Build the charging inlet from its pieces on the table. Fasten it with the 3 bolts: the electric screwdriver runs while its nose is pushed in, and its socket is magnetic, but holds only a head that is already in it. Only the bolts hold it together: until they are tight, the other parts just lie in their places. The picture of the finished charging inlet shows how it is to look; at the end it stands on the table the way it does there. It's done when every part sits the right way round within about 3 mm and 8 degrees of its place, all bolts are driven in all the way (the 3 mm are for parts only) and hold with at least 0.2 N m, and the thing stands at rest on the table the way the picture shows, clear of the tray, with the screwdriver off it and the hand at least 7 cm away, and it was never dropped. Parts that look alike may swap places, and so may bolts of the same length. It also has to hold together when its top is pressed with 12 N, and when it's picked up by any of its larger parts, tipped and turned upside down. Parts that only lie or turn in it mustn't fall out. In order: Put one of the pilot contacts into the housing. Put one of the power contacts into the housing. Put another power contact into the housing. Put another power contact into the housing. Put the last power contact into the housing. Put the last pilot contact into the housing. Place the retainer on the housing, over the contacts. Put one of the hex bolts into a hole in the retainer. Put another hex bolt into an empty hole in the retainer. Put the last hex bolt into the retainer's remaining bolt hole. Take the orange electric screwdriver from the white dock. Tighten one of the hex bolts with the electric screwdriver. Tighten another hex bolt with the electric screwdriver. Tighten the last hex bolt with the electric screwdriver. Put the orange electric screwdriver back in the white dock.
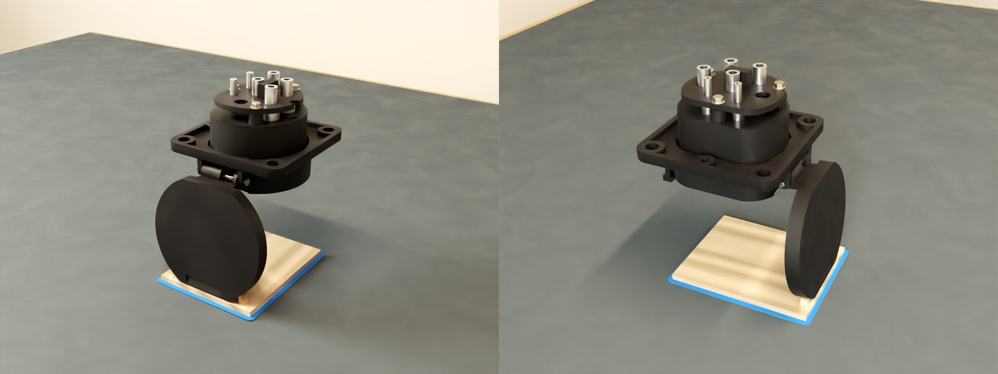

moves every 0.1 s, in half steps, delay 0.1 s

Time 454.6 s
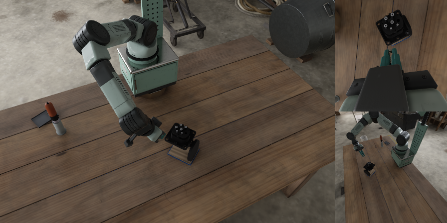C551 R501727405539584538571500429008e438643448

R550502498510464492500
R548514510512470490500
R544526524516478490500
R536538534518488490500
R524542536516496490500
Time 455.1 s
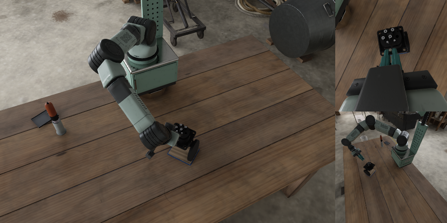C551 R513730408532576557587500450008e450655438

R516540530
R510528520504500498500
R506514510
hold
hold
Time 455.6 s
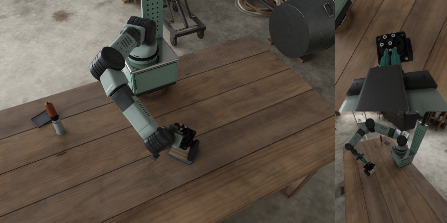C551 R517737414535571561587500451008e450662436

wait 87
R500502500502500498500
R502504500508500494500
R502506498514500490500
R502506500514500490500
R500508500512500490500
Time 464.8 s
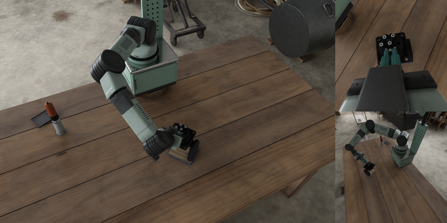C551 R517738414537566565587499451008e450666435

R500506500508500494500
R500504500
R502504500
R500506500
R500508500
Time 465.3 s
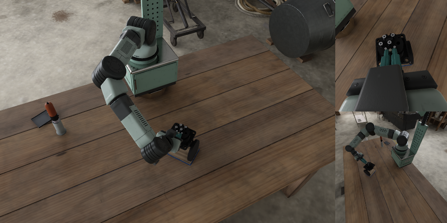C551 R517739414540560569587498451008e451671434

R500506500
hold
hold
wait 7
R502504500498500502514
R502504500498500502503
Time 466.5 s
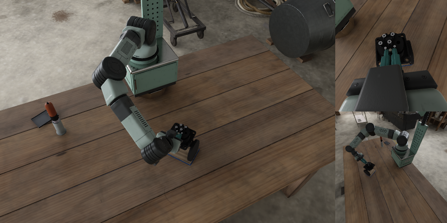C551 R517740414540560569587499451008e451671434

hold
hold
hold
hold
hold
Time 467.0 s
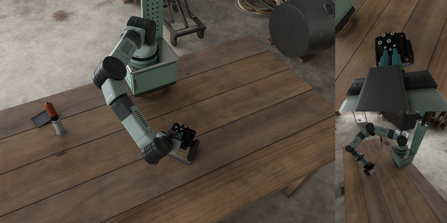C551 R517741413539561569587499451012e451671434

hold
hold
hold
hold
hold
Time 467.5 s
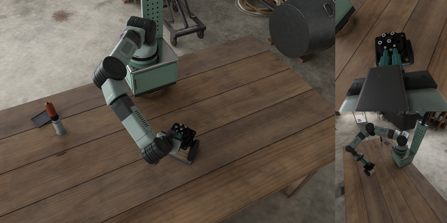C551 R517741413539561569587499451012e451671434

hold
hold
hold
hold
hold
